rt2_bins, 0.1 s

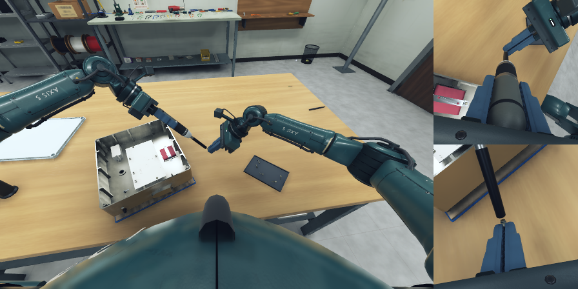R 491 20 72, 0 66 -75, 100 0 0, 2. L 489 145 202, 1 -65 -76, -76 -50 41, 29. Base. Head 0 48. Camera 108 0 524, 67 0 -74, 0 -100 0

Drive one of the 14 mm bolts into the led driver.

0 128 128 128 128 128 128 255 129 127 127 128 128 128 219 128 128 128 128 128
